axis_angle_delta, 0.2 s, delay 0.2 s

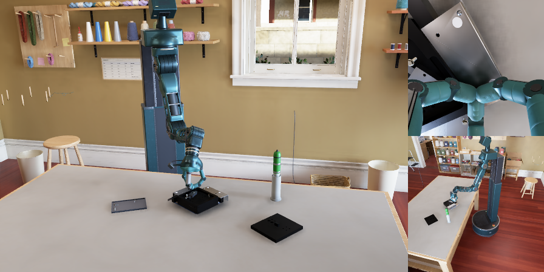R 529 16 806, 0 1 -100, -84 54 0, 0, tips 0 -8 136, 7 4 135, -6 3 136. Base. Camera 2050 -327 1548, -92 24 -30, 26 96 -3

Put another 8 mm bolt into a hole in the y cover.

position: 0.0 0.0 -0.2; thumb: 0.0 0.1 -0.1; index: -0.1 -0.1 0.0; middle: 0.1 -0.1 0.0
